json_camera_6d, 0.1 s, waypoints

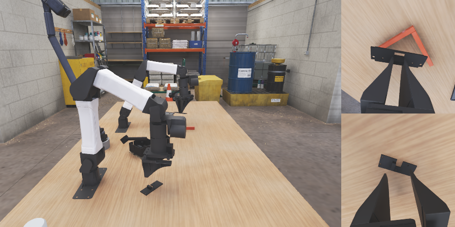R -83 212 774, 1 95 30, 16 -30 94, 40. L 62 -18 1327, 9 97 23, -69 -10 71, 17. Camera 498, -1 -96 -30
{"right": {"position": [-0.083, 0.212, 0.774], "rotation": [-0.987, -0.040, 0.159, 0.163, -0.300, 0.940], "gripper": 0.040}, "left": {"position": [0.062, -0.018, 1.327], "rotation": [-0.714, 0.226, -0.663, -0.694, -0.101, 0.713], "gripper": 0.017}}

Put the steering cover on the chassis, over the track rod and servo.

{"right": {"position": [-0.083, 0.211, 0.774], "rotation": [-0.986, -0.051, 0.157, 0.165, -0.297, 0.941], "gripper": 0.040}, "left": {"position": [0.052, -0.002, 1.270], "rotation": [-0.717, 0.241, -0.654, -0.689, -0.099, 0.718], "gripper": 0.014}}
